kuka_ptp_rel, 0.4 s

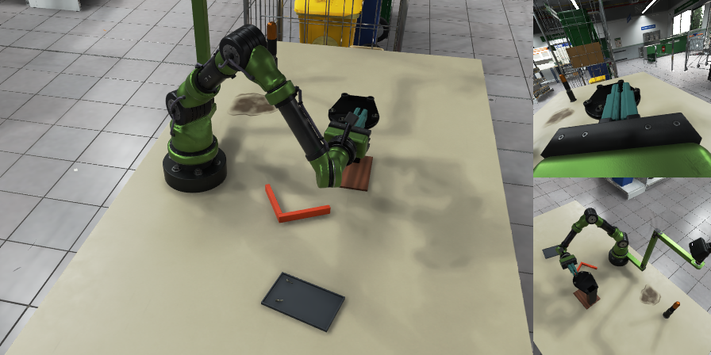R joints 36 40 11 104 35 121 -4, 422 20 226, 20 98 9, 98 -20 -1, 6. Camera 465 -1109 898, -19 77 -61, 97 23 -1

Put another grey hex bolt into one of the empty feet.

PTP_REL {A1 0.31, A2 0.64, A3 0.44, A4 -0.04, A5 -0.07, A6 0.26, A7 -0.81}
GRIP(3.7)
